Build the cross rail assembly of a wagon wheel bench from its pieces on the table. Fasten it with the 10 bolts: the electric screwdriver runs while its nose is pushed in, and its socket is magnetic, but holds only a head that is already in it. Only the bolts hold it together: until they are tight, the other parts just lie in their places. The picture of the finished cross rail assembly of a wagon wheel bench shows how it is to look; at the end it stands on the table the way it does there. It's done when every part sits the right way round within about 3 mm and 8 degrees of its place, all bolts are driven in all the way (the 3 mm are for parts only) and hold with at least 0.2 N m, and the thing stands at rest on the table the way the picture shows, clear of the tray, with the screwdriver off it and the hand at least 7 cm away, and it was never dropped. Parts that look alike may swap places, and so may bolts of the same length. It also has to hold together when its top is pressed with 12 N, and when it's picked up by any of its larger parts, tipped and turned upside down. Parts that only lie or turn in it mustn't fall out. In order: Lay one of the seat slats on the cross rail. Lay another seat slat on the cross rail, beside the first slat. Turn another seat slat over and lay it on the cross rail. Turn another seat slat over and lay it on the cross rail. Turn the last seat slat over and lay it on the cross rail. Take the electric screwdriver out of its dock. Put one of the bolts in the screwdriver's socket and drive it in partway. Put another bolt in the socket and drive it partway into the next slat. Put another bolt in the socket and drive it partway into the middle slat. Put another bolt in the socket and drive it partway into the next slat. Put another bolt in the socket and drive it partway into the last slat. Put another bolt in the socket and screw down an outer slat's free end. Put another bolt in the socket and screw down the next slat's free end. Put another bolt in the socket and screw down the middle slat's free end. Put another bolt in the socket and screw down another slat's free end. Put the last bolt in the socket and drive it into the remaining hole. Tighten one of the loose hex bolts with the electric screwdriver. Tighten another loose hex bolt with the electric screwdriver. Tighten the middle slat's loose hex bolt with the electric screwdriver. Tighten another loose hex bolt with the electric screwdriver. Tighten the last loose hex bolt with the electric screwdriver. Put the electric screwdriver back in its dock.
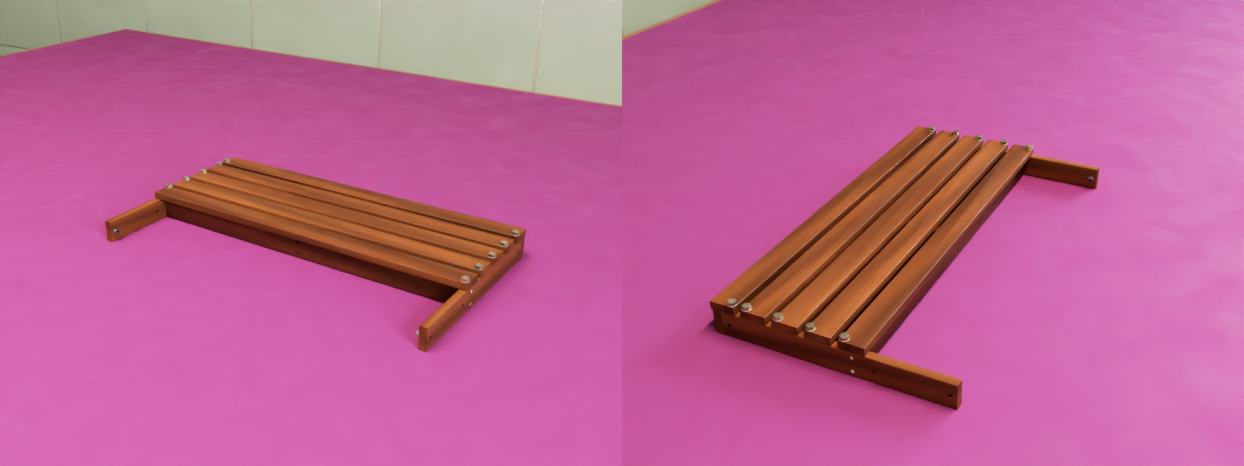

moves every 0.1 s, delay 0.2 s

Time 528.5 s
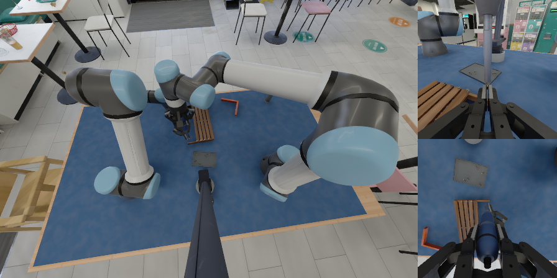C565 R466648344500600500402500482030 L465697346549521416414500449002

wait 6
R500500500
R500501500
R500502500
R500504500
R500505500
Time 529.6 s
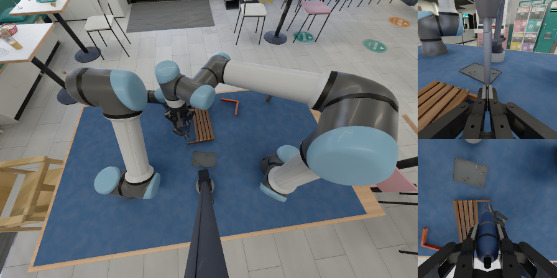C565 R466648343500600500402500482030 L465697346549521416414500449002

R500505500
R500505500
R501506500
hold
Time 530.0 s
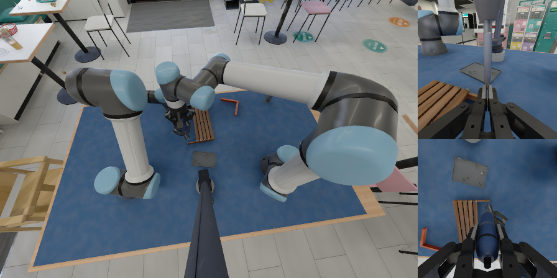C565 R466649344500600500402500482030 L465697346549522416414500449002

R500505500
hold
R500504500
R501503500
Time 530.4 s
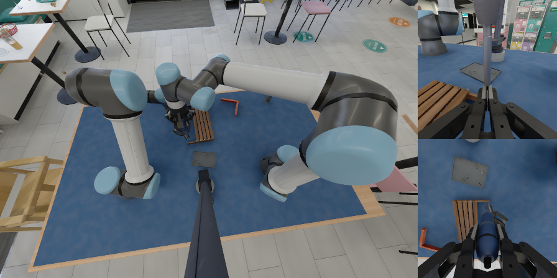C565 R466650344500600500402500482030 L465697346549522416414500449002

R501500499
R500498500
hold
R500501500
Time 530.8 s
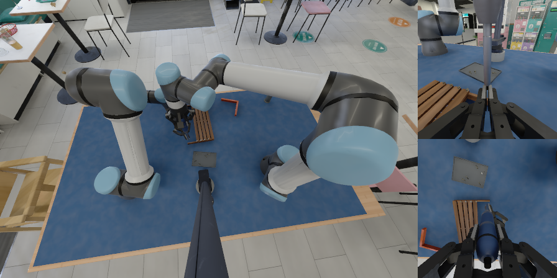C565 R466649343500600500402500482030 L465697346549522416414500449002

hold
hold
hold
hold
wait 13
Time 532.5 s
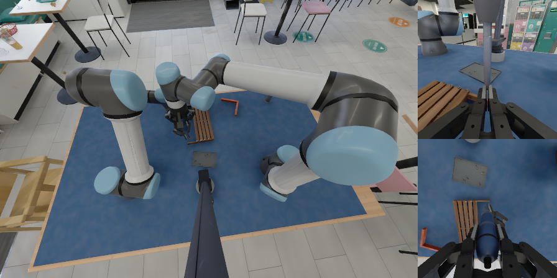C565 R466649343500600500402500482030 L465697346549522416414500449002

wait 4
L500500500499500499514
L500500500499500499504
R501500499 L500501501500500500500
R504497495 L499503503
R508497493 L499505504502500501500
R515498496 L501506503505500501500
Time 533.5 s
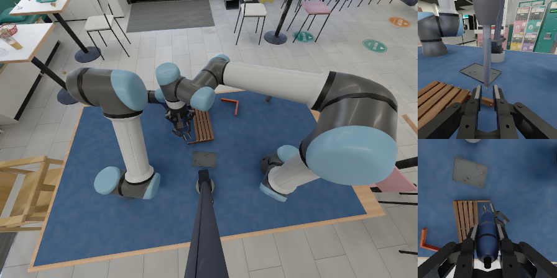C565 R466650343500600500402500482030 L465697347549521416414500449020

R524500501 L504505500508501502500
R534501506 L507504497512501503500
R541502509 L510504495514501504500
R544502510 L511503495514501504500
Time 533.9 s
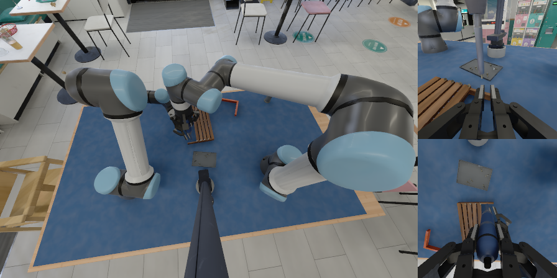C565 R475650342500600500402500482030 L465700347548529417413503450010

R544502511 L510502496513501503500
R540502510 L508501498511501503503
R533503508 L506502499508501502503
R523504505 L503504499505501501494
